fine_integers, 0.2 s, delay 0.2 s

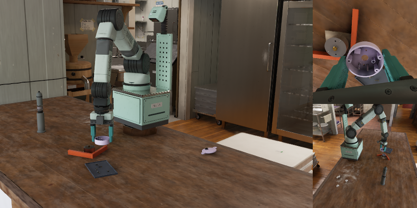R 372 179 84, 0 1 -100, -69 72 0, 68. Camera 1214 1442 597, -66 -71 -23, -74 68 1
37150,17909,8389,-11702,29071,113,6765

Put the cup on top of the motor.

39772,12892,7808,-11699,29073,117,5768
